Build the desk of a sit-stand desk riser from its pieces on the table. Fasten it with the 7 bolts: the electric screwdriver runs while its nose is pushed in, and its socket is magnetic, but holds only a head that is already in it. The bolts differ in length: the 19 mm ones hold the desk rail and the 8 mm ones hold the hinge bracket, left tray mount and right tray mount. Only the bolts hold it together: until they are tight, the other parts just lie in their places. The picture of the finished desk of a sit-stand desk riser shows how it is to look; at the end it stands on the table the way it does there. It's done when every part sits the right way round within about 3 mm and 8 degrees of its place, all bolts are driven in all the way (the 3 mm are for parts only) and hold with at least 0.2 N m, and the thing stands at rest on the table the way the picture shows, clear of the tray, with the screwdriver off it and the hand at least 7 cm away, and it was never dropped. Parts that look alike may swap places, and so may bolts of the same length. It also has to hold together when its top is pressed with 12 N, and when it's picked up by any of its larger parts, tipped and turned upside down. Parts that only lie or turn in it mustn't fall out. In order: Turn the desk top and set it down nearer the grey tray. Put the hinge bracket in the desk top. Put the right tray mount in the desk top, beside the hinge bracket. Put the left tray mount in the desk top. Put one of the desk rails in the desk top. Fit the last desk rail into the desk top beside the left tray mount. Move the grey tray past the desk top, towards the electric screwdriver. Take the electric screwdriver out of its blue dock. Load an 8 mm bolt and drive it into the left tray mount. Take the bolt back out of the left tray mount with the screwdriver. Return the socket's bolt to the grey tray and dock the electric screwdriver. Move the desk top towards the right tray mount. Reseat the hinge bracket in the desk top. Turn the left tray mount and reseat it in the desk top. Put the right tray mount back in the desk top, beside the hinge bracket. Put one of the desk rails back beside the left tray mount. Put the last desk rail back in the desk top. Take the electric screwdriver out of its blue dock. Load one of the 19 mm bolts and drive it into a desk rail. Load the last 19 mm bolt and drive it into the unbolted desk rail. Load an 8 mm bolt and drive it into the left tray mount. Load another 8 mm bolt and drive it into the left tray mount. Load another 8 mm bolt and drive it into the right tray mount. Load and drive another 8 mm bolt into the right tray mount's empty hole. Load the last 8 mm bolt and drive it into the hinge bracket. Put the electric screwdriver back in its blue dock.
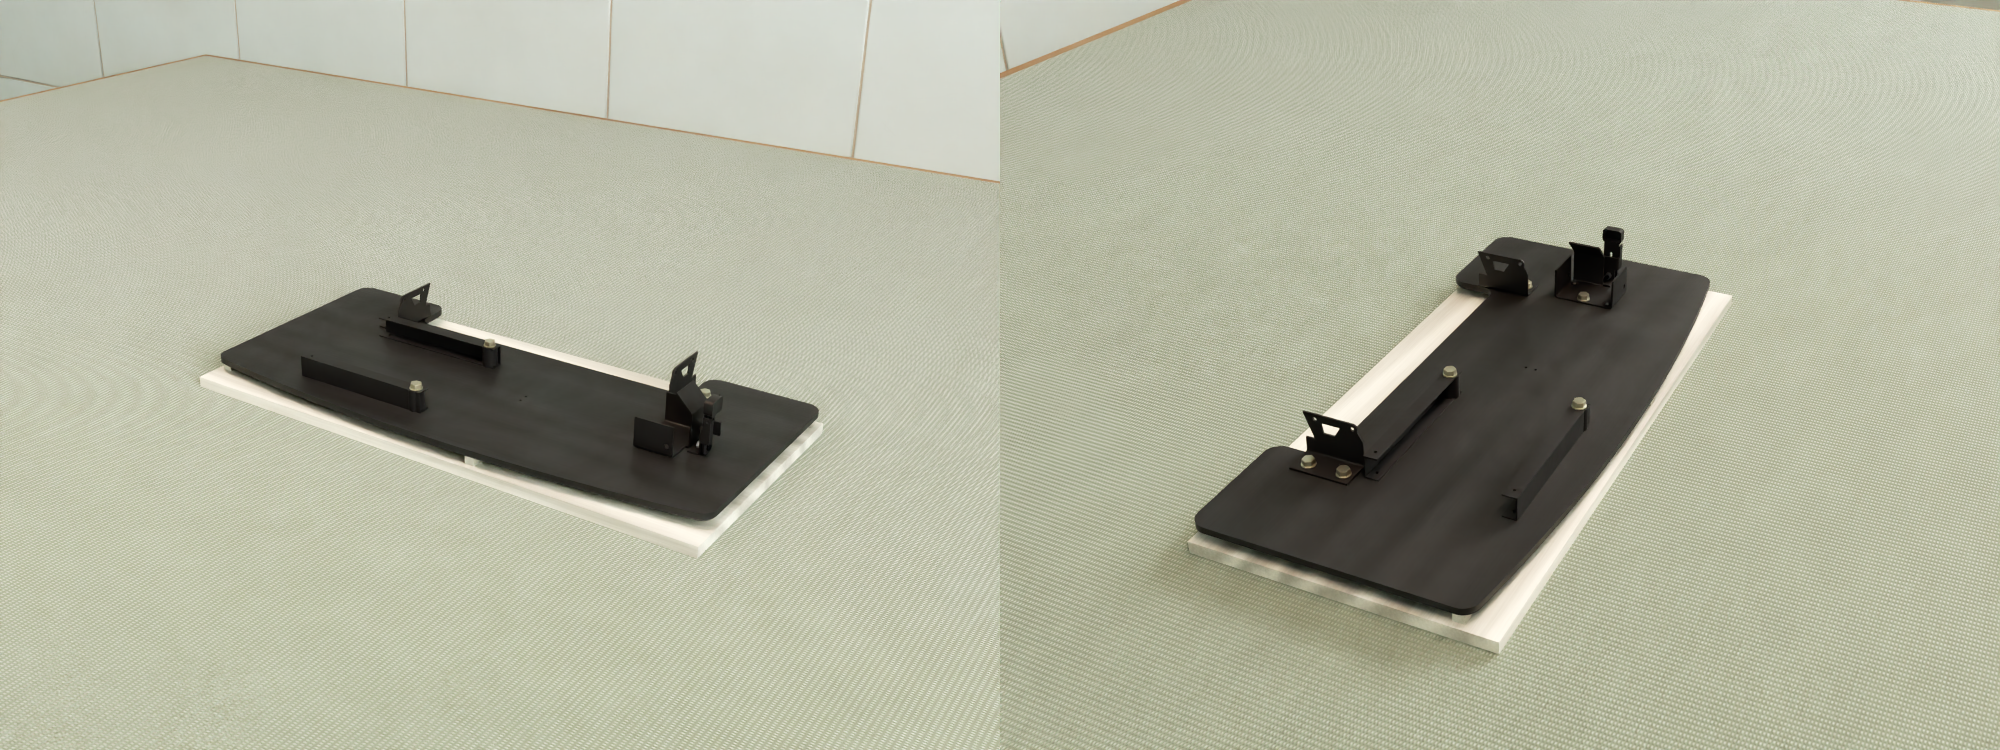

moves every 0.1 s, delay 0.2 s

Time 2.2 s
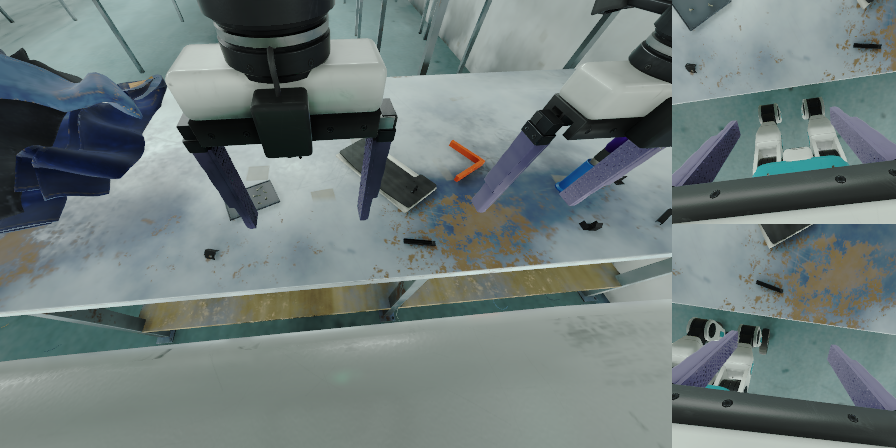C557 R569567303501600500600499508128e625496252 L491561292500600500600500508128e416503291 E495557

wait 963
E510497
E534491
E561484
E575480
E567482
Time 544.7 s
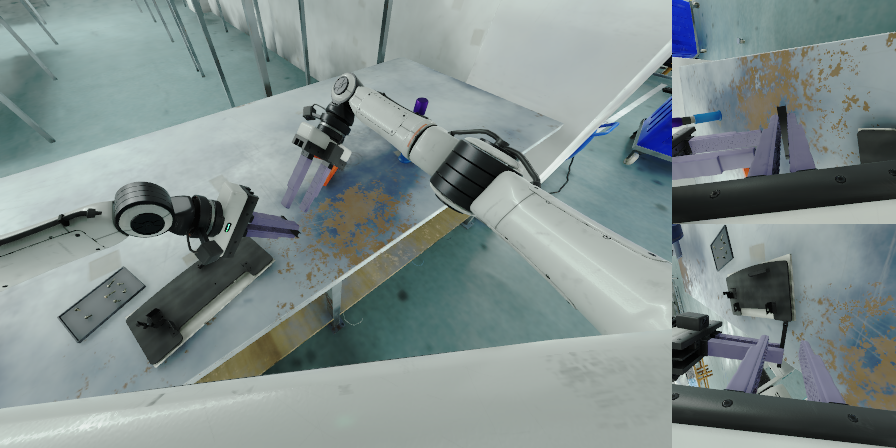C554 R476602337453570446563570535043e546553308 L475609325563570534453569446010e374558256 E494554

R505500501 L504500501 B500500572
R505500501500502500500 L504500501500502500500 B500500568
R506500501 L505500501 B500500564
R507501502500502500500 L507500501500501500500 B500500561
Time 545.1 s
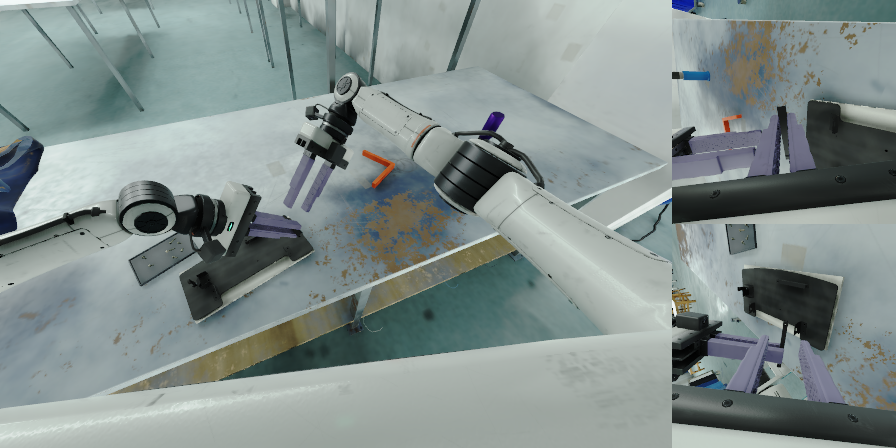C554 R477602337452570447563569535043e548554308 L477609325563570534452569446010e374558257 E494554

R507500502 L507500501500502500500 B500500556
R508500501500502500500 L507500502e503498508 B500500551
R509500502500502500500e518503501 L508500502500502500500 B500500546
R510500502500502501500 L509500502500502500500 B500500541
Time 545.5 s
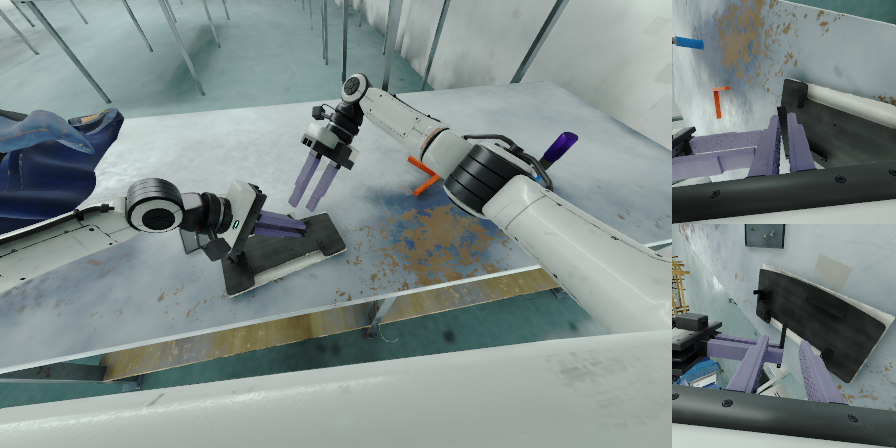C554 R479602337451570448564569533043e550555309 L479609326564570533451569447010e375559257 E494554

R510499502500503501500 L509500502500503500500 B500500535
R511500501500503500500 L510499501500503500500 B500500529
R512500501500503500500 L511500501500502500500 B500500522
R511499502 L511500502500502500500 B500500516
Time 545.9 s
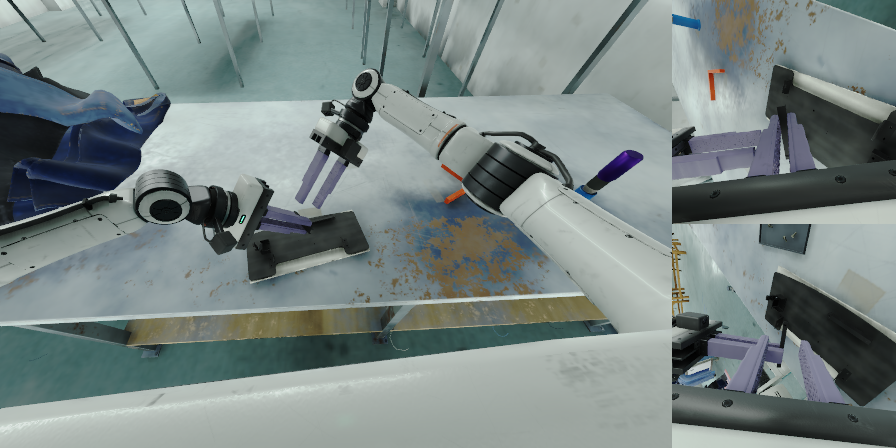C554 R484600338449570450565569531043e558555309 L482607326565570530449569449010e377558262 E494554

R512500502500502500500 L510500502500503501500 B500500510
R512500501500503500500 L510500501500503500500
R511500501500503500500 L510500501500502500500
R509500501500502500500 L509500501500502500500
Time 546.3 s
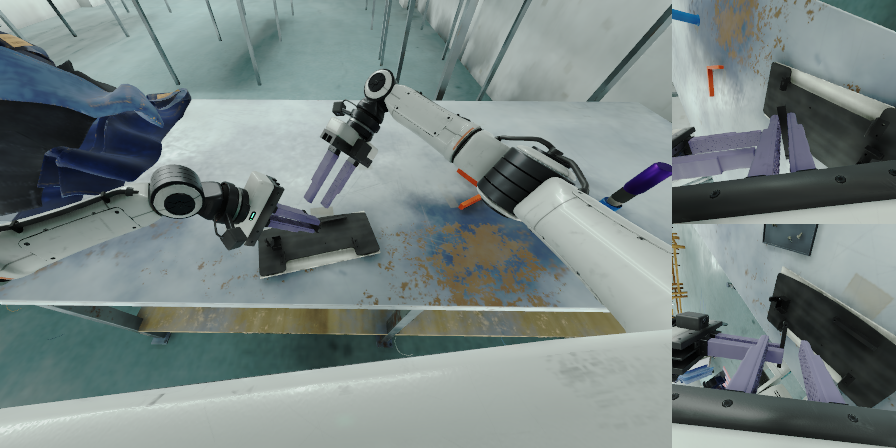C554 R489600339447570452566569529043e566557308 L488607327566570527447569451010e381559267 E494554

R505500500
L501500500
hold
hold
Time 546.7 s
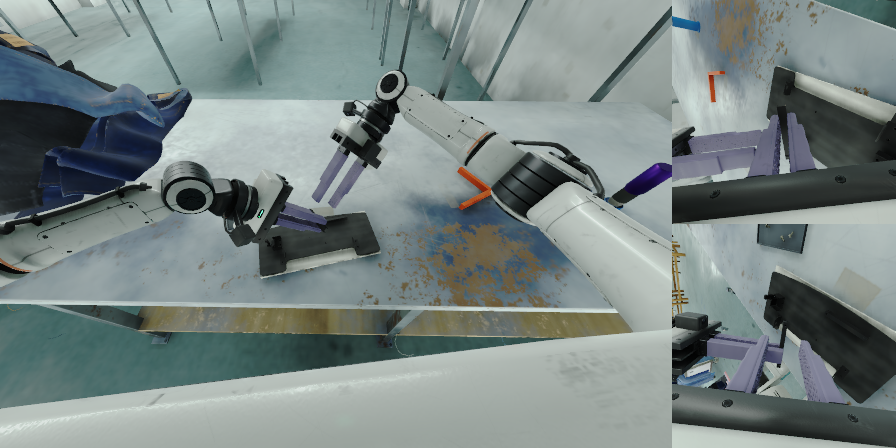C554 R493600339446570454567569527043e570558307 L491607328567570525445569453010e383560269 E494554

R501500500 L501500500
hold
hold
hold
hold
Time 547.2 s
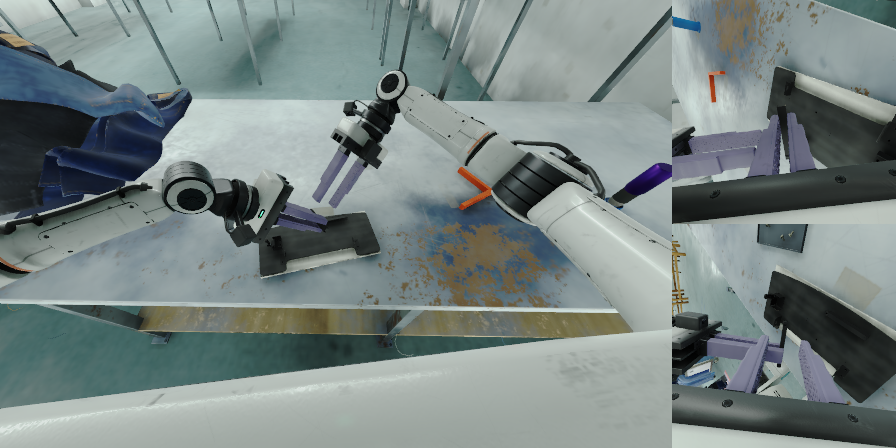C554 R493600339446570454567569527043e570558307 L491607328567570525445569453010e383560270 E494554

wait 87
R500500500500500500488
R499501499
R497503498499500500476
R497504497499500501500
R496505497499500501496
R496505497
R496504497499500501500
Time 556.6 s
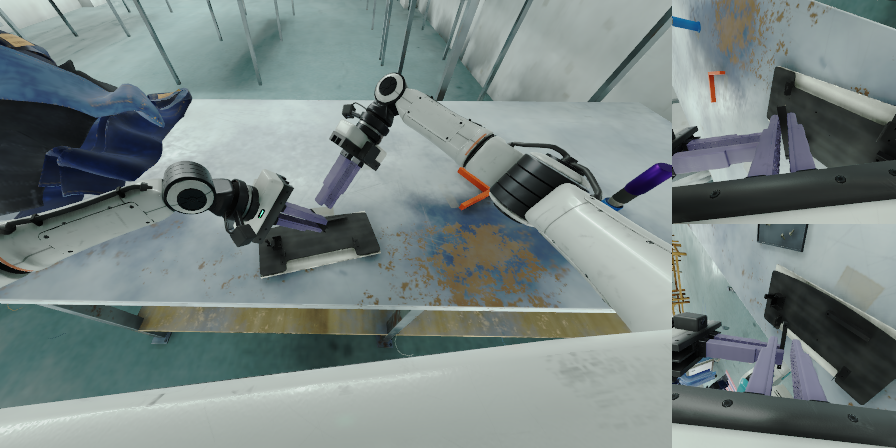C554 R492601338446570453567570526019e570559307 L491607328567570525445569453010e383560270 E494554

R496504497
R496505497
R495506496
R495507496
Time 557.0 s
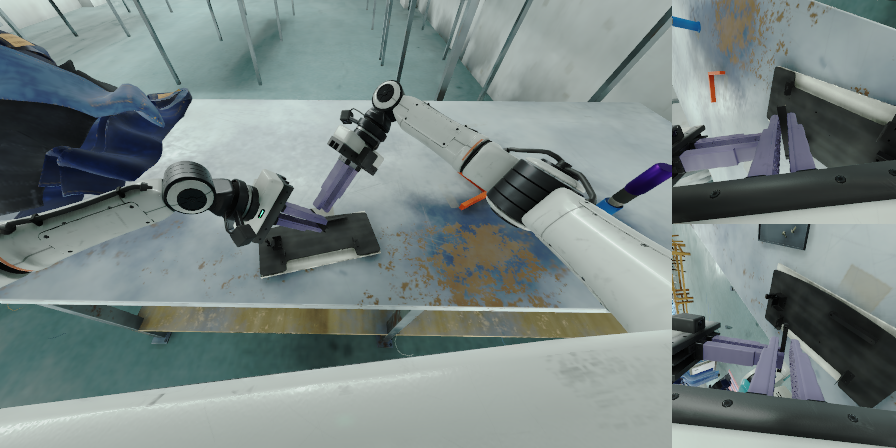C554 R491603337445568452566571525016e569560307 L491607328567570525445569453010e383560270 E494554

R495506496
R495505496
R496505496
R498505497
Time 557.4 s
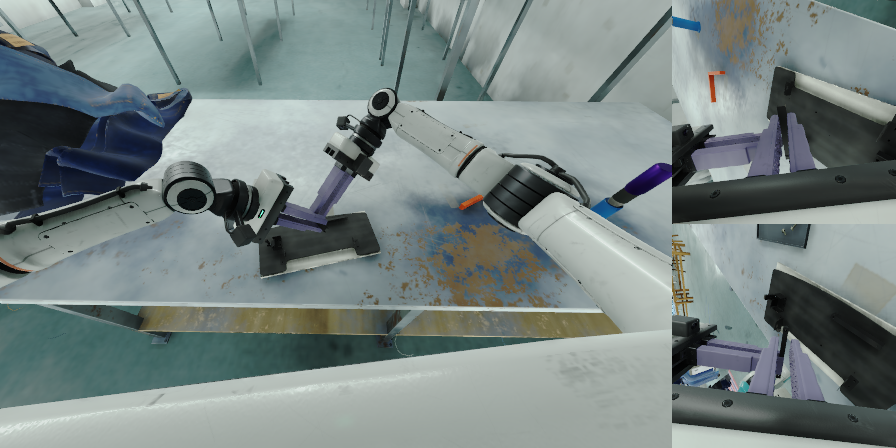C554 R488606335445568452566571525016e569562306 L491607328567570525445569453010e383560270 E494554

R499503498
hold
hold
R500500501500501500484
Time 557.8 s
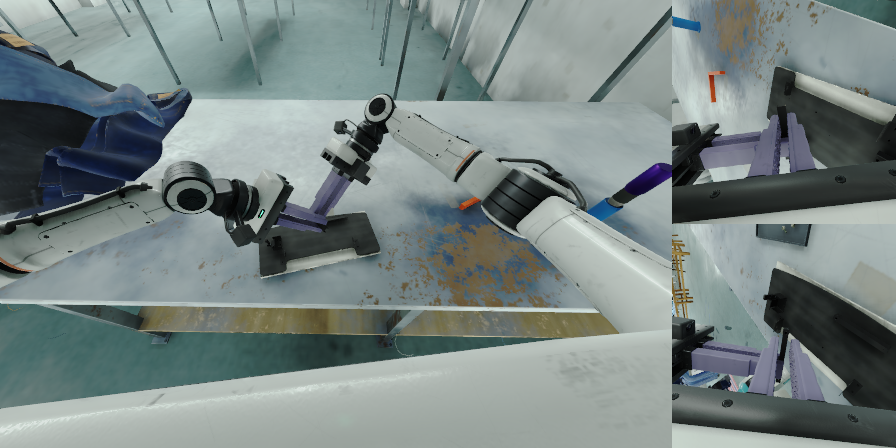C554 R487608334445568452566571525016e569564306 L491607328567570525445569453010e383560270 E494554

hold
R500500500
hold
hold
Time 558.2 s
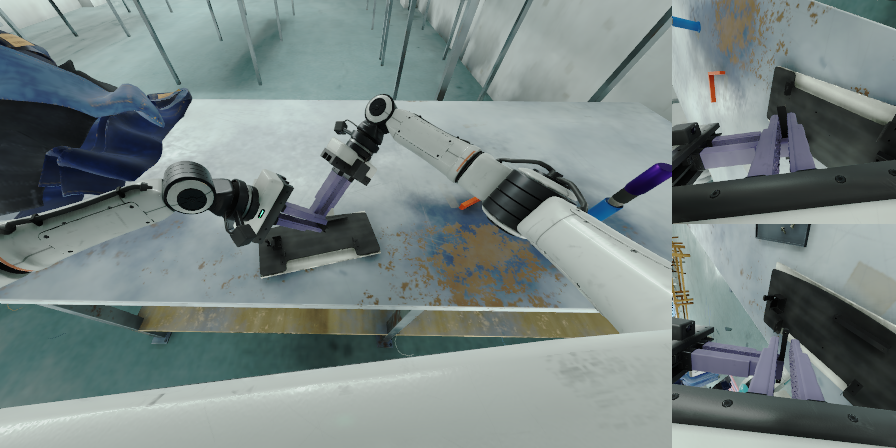C554 R487608334444568453566571525016e569564305 L491607328567570525445569453010e383560270 E494554

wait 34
L500500500500500500514
L500500500500500500506
hold
hold
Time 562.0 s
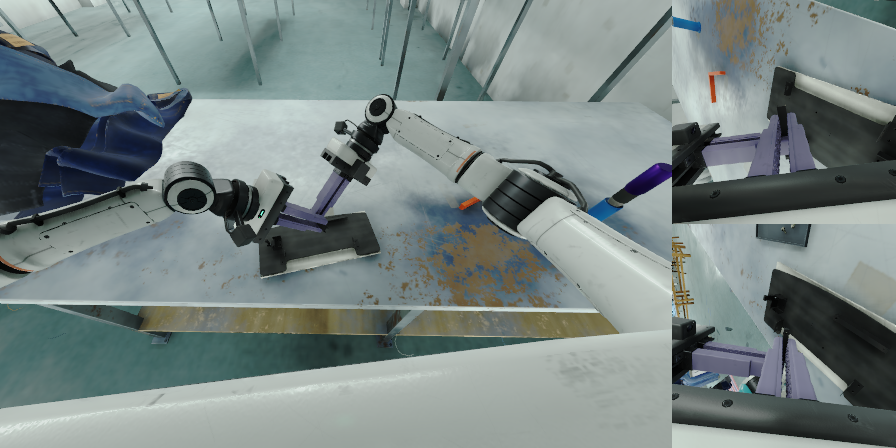C554 R487608334444568453566571525006e569564305 L491607328567570525446569453010e383560270 E494554

hold
hold
hold
L496496498
L491491497
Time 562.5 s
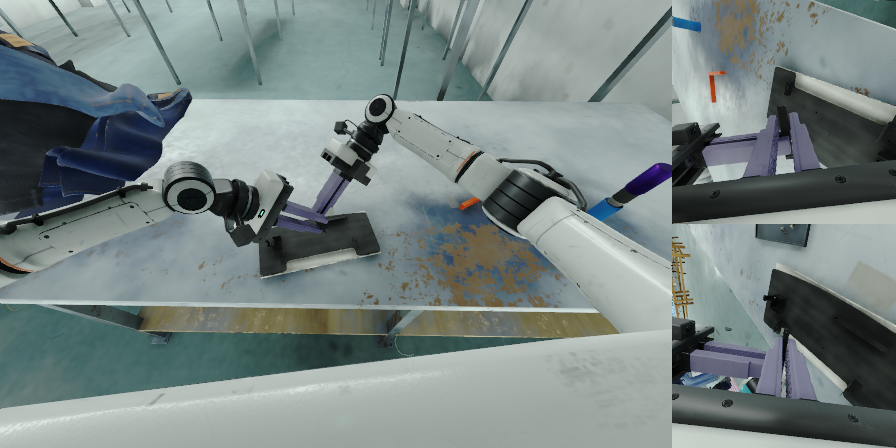C554 R487608334444568453566571525006e569564305 L491607328567570525446569453016e383560270 E494554

L484487495
R500500500500499500500 L476486493
R502502499503495500500 L473486492
R504504497507489499500 L474487493
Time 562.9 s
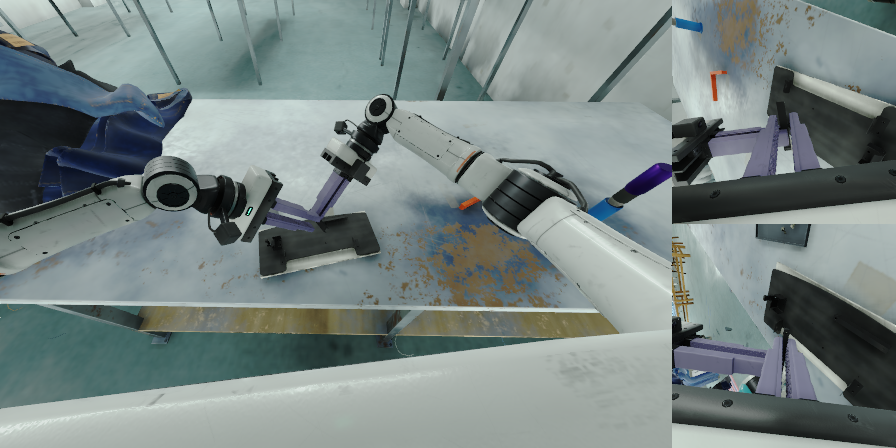C554 R487608334444568453566571525006e569564305 L487604326567570525445569453016e380558267 E494554

R507508496513482497500 L479489495
R508511496517477496500 L485493496
R509511496519474496500 L492496498
R510512496519472496500
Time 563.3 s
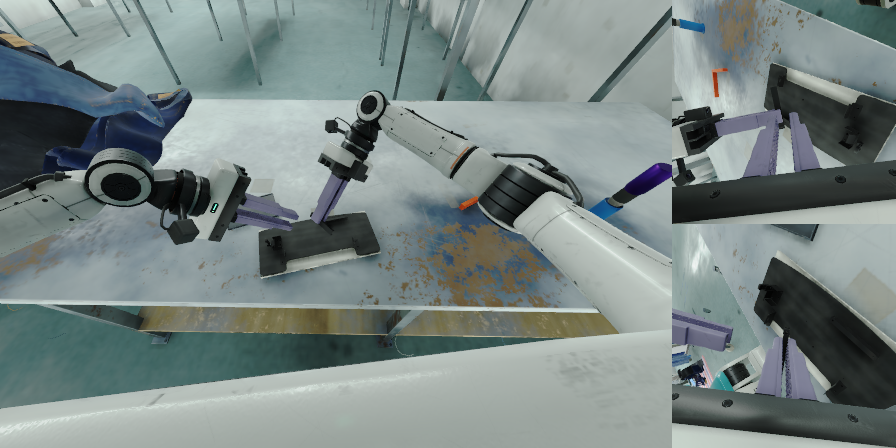C554 R489611333456576453560564548006e567562306 L475597323567570525446570453016e373553258 E494554

R510511497519472496500e500490503
R510510498519473496500
R510510498519473496500
R509510498519473497500
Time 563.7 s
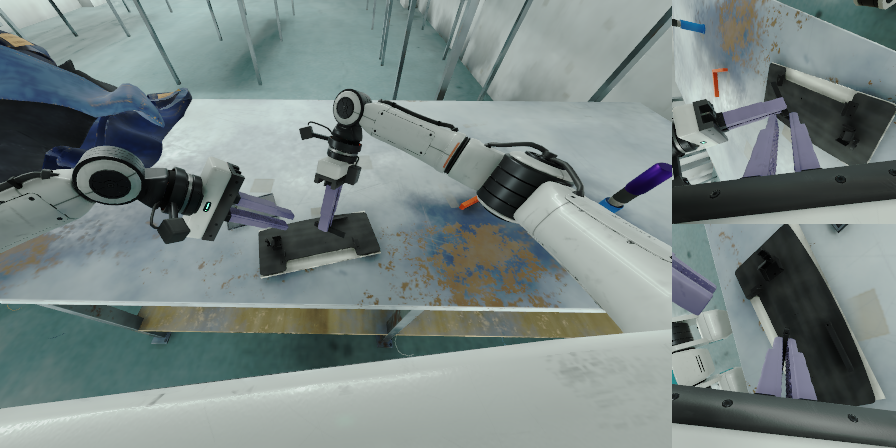C554 R493615331480591464535541584006e565558308 L474597323567570525446569453016e372552257 E494554

R508509499519473497500
R507508499518474496500
R506507500514479497500
R504505500510485498500
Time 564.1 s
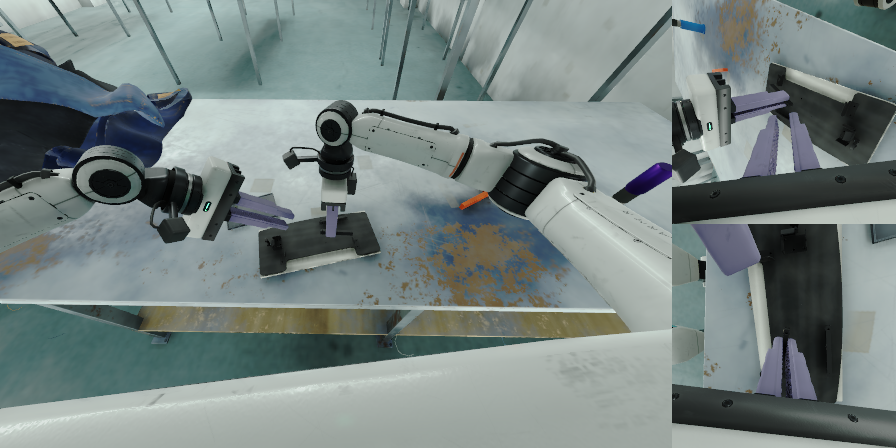C554 R497619330495599488497512599006e568556308 L474597323567570525446569453016e372552257 E494554

R502503500506492499500
hold
hold
hold
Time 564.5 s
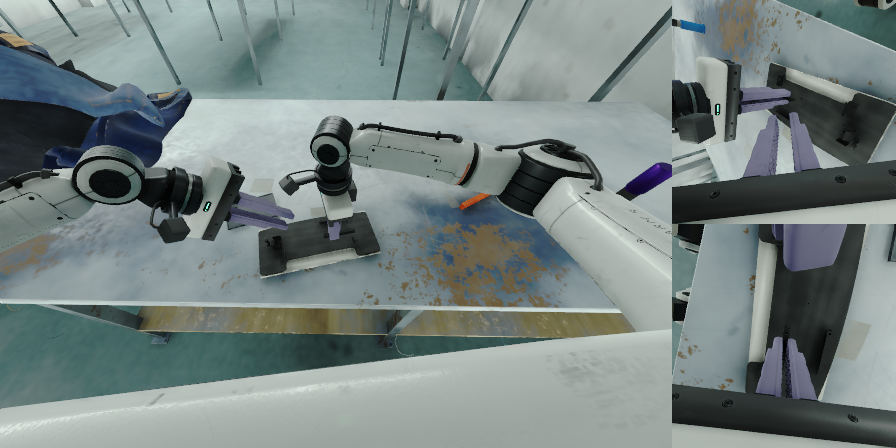C554 R498621330499600501478499598006e570556308 L474597323567570525446569453016e372552257 E494554

hold
hold
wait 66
R500502500
R500508501499500501500
